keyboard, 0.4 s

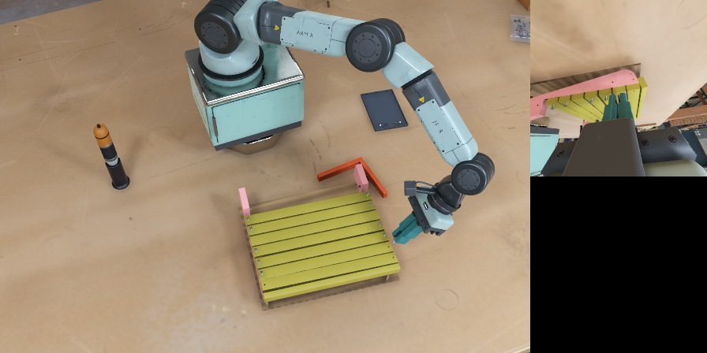R 251 1123 705, -55 83 -12, 22 0 -98, 6. Camera 1219, -4 78 62, 100 5 0

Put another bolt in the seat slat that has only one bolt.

> a9 f6 s3 x1
